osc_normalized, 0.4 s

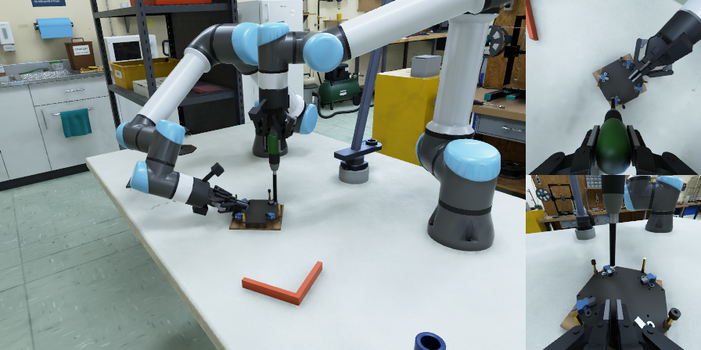R 453 -2 804, -85 27 -45, 33 94 -4, 6. L 354 41 979, -2 -6 -100, 38 -92 5, 36. Camera 917 860 1295, -50 -78 -38, -83 55 -5

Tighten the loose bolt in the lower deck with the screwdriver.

[0.000, -0.001, 0.000, 0.000, 0.000, 0.000, 0.81, 0.002, 0.011, -0.018, 0.000, 0.000, 0.000, 0.38]
